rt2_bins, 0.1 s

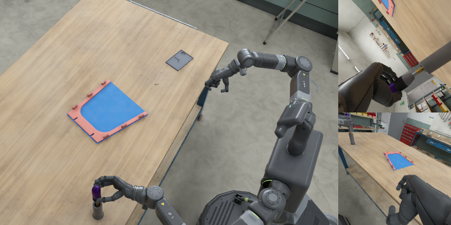R 456 -274 194, -12 32 -94, 94 35 0, 29, tips 16 17 107, 16 77 107, 6 44 74, -10 40 66, -21 39 59. L 668 469 208, 63 78 -4, -78 63 2, 28, tips 16 -25 124, 22 -67 125, 4 -68 125, -12 -67 121, -28 -82 110. Base. Camera 299 980 1631, 17 -57 -80, -89 -43 12

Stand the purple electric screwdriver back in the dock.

0 128 128 128 128 128 128 178 128 128 128 128 128 128 128 128 128 128 128 128 128 128 128 128 128 126 128 128 128 221 128 128 128 128 128 128 128 128 128 128 128 128 128 128 128 128 128 128
